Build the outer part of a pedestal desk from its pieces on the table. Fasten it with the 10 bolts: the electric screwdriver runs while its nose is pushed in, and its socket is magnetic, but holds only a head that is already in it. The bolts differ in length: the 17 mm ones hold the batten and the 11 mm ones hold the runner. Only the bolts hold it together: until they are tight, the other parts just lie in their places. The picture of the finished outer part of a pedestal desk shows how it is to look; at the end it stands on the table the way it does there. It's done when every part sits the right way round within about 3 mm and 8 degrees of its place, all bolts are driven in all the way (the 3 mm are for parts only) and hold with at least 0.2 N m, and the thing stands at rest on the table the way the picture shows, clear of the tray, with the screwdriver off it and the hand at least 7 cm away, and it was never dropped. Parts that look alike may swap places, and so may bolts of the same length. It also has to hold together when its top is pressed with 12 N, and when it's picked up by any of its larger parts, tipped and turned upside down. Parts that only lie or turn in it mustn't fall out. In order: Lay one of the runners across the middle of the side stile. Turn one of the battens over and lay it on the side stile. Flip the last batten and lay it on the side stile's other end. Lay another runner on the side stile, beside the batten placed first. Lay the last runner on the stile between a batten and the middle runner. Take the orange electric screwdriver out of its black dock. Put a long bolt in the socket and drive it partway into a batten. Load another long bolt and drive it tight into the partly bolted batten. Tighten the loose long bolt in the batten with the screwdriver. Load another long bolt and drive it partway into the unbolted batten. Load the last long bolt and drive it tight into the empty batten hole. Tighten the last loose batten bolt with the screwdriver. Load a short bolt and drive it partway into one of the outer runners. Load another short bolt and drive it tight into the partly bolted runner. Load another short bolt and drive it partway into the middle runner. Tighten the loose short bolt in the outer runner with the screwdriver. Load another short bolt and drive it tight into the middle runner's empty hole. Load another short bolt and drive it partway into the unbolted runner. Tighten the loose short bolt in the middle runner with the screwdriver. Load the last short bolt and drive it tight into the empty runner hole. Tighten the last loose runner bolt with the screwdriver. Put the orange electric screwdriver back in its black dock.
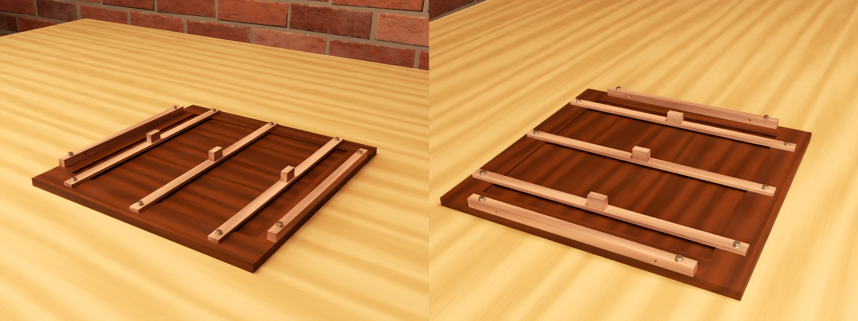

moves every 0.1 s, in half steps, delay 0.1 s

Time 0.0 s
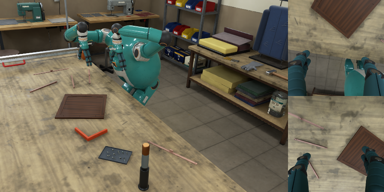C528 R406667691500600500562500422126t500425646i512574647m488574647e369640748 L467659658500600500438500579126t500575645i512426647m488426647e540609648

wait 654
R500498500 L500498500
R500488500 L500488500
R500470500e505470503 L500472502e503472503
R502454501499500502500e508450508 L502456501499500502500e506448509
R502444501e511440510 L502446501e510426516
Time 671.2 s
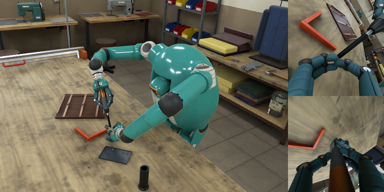C528 R458682564529577443593463497019t500482644i512517646m488519646e446647672 L469712546460547579544434561000t500504629i512496631m488497630e535628476

hold
R500498500
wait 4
Ri500478491 L500502500
L501504498
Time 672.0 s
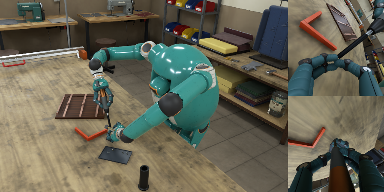C528 R458682564529577443593463498019t500482644i512517646m488519646e446647672 L469712546460547579544434562000t500504629i512496631m488497630e534628476

L503508495t500499499m500501499
L504512493
L504512493i500501500m500501500
L503510495i500502499
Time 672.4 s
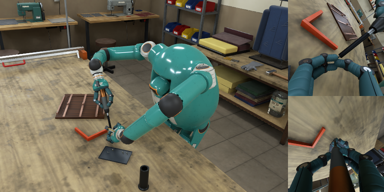C528 R458682564529577443593463498019t500482644i512517646m488519646e446647672 L469714545460547579544434562000t500505629i512497630m488496630e535629476

L501508498t500499500i500500499
L501506498i500499500
L501504498i500499500m500501499
hold
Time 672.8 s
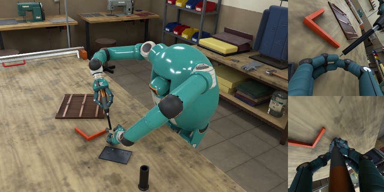C528 R458682564529577443593463498019t500482644i512517646m488519646e446647672 L470716544460547579544434562000t500505629i512497630m488496631e535630476

hold
hold
hold
hold
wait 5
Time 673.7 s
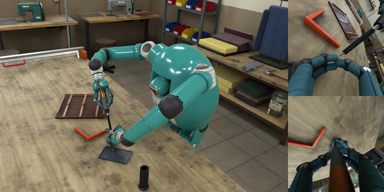C528 R458682564529577443593463498019t500482644i512517646m488519646e446647672 L470716544460547579544434562000t500505629i512497630m488496630e535630476

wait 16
Ri500478490
hold
hold
hold
hold
hold
hold
hold
hold
hold
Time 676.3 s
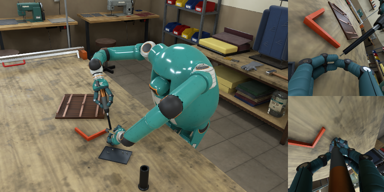C528 R458682564529577443593463498019t500482644i512517646m488519646e446647672 L470716544460547579544434562000t500505629i512497630m488496630e535630476

hold
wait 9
L502498500
R492494508502504501500 L514492499500498498500
R483488521502508501500 L531486499497496497500
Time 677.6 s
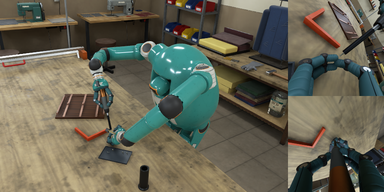C528 R458682564529577443593463498019t500482644i512517646m488519646e446647672 L470716544460547579544434561000t500505629i512497630m488496630e535630476

R468486537505520503500e509464537 L555476497492492494500
R453486551511532501500 L578468497487490491500
R442486564515540502500 L591464494484486487500
R438488573515548502500 L598464488481482482500
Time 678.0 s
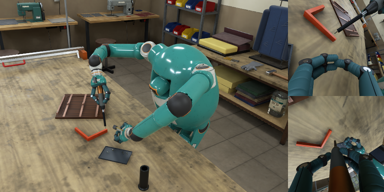C528 R449679574517581444591465478019t500482644i512517646m488519646e449637682 L484710543458555572535437569000t500505629i512497630m488496630e549621468

R440490581517552502500 L596462480475476473500t500501500i500499500m500499500
R445494586518552500500 L590464471471470466500t500503500i500497500m500498500
R451496591518554498500 L556476459465462457500t500506500i500493500m500494500
R457496593519554495500 L517492446461456450500t500504500i500496501m500497500e459416535
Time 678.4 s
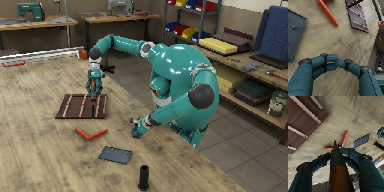C528 R437678589498587450578470445019t500482644i512517646m488519646e454628691 L502703538458573554512445583000t500506629i512496630m488495631e562610465

R464494596519554493500 L471512441463458450500t500505500i500495500m500495500e419444545
R473492599516554492500 L433526445468462454500i500497500e402484545
R480486600515554492500 L408526455477470465500
R486498600516554490500 L404536464484478471500
